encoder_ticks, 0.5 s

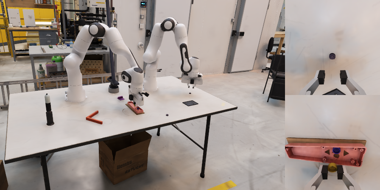R joints 61 28 -17 126 26 33 -67, 444 6 58, -12 2 -99, 99 0 -12, 18. L joints -35 11 -14 156 12 15 -99, 308 669 70, 0 -1 -100, 64 77 -1, 30. Camera 1811 -701 746, -81 45 -37, 47 88 5
2746,2368,1850,3484,2341,2429,1291,18,1650,2169,1890,3819,2181,2215,916,30

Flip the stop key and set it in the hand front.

2740,2381,1858,3478,2345,2422,1283,0,1649,2176,1890,3816,2181,2208,915,30
